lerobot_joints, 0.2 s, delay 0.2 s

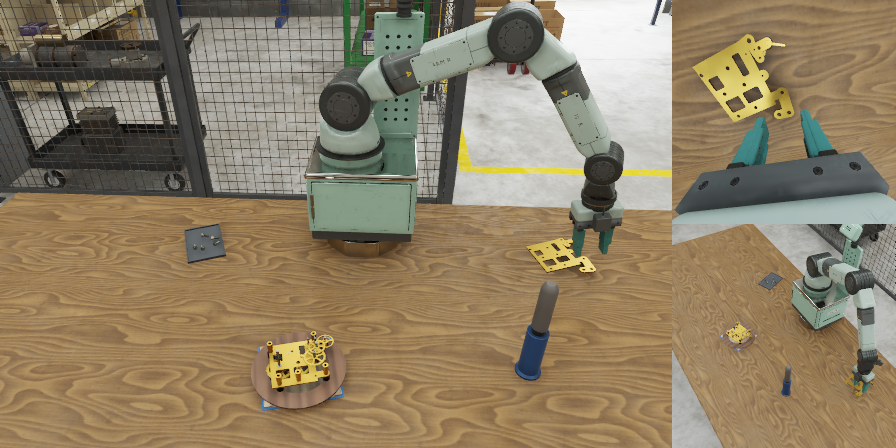R joints -80 59 -4 87 11 28 66, 114 530 70, -1 12 -99, -5 99 12, 46. Camera 1105 63 806, -82 -10 -57, -10 99 -3
{"j1.pos": -80.2, "j2.pos": 58.8, "j3.pos": -3.8, "j4.pos": 86.9, "j5.pos": 10.7, "j6.pos": 28.2, "j7.pos": 66.3, "grip.pos": 49}

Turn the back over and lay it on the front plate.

{"j1.pos": -84.0, "j2.pos": 56.7, "j3.pos": -6.7, "j4.pos": 93.8, "j5.pos": 17.8, "j6.pos": 20.7, "j7.pos": 78.4, "grip.pos": 84}
